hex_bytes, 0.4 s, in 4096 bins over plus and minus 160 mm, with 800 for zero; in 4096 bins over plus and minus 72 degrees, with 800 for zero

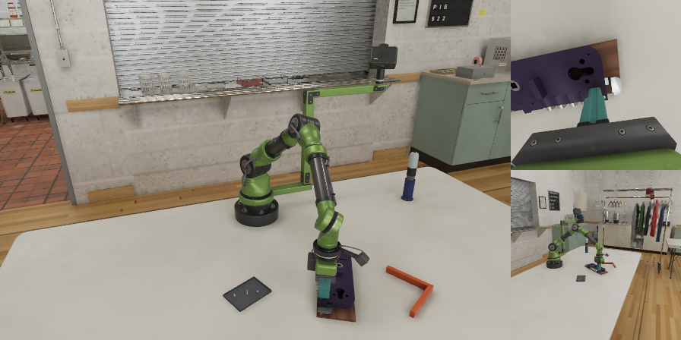R 166 686 743, 0 100 0, -19 0 -98, 0. Camera 725, -1 40 91, 100 2 0

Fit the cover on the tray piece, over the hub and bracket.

7E88067FF7F87FD7F4FED
